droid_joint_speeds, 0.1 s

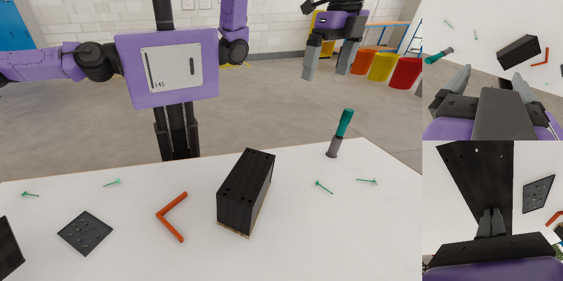R joints 45 97 103 85 -39 -63 -45, 390 -577 858, 22 30 -93, -57 81 13, 7. L joints 169 -8 -16 100 36 -86 7, 465 310 1202, 0 0 -100, 0 -100 0, 94. Torso joints 792. Base. Camera 824 -102 1334, -79 25 -56, 33 94 -4

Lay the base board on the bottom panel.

[-0.03, 0.03, 0.13, 0.49, 0.11, -0.05, 0.01, 1.00, -0.02, 0.00, 0.00, 0.03, -0.01, 0.06, -0.03, 0.00, 0.018, 0.000, 0.000, 0.00]
